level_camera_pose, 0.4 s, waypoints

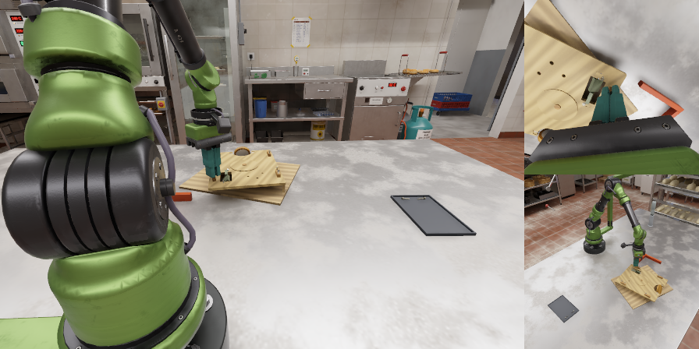R -127 250 555, 0 100 0, -72 0 -70, 5. Camera 314, -1 43 90, 100 1 0
R468562389500600500428500430005

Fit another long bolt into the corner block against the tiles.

R468563389501600500481500402019
